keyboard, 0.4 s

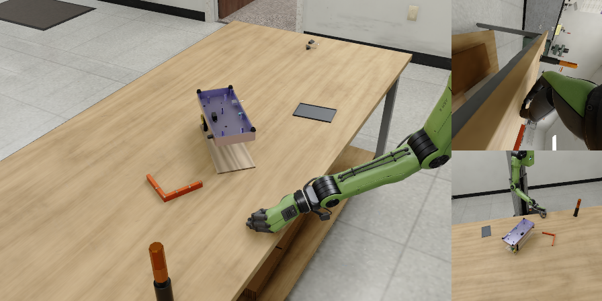R 43 926 957, -76 44 47, -53 0 -85, 5, tips 15 33 125, 16 61 126, 6 44 69, -10 41 61. Base. Camera 937, -2 58 81, 100 4 0

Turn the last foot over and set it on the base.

> x5
